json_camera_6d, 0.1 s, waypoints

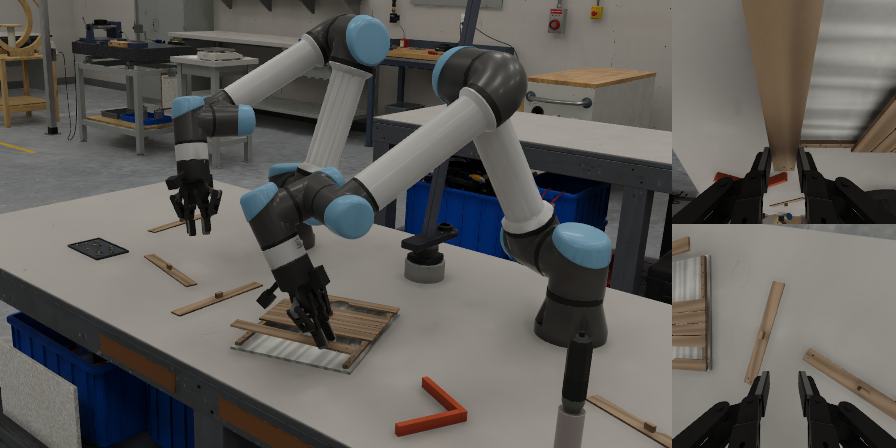R -321 2 1837, 9 100 0, -91 9 42, 32. L -25 204 1482, 42 90 9, 37 -26 89, 28. Camera 698, 3 -96 -29
{"right": {"position": [-0.321, 0.002, 1.837], "rotation": [-0.414, 0.035, -0.909, -0.905, 0.086, 0.416], "gripper": 0.032}, "left": {"position": [-0.025, 0.204, 1.482], "rotation": [-0.829, 0.344, 0.440, 0.368, -0.257, 0.894], "gripper": 0.028}}

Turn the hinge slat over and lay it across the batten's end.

{"right": {"position": [-0.365, 0.019, 1.894], "rotation": [-0.629, 0.121, -0.768, -0.777, -0.083, 0.624], "gripper": 0.032}, "left": {"position": [-0.027, 0.214, 1.485], "rotation": [-0.827, 0.352, 0.439, 0.371, -0.245, 0.895], "gripper": 0.000}}
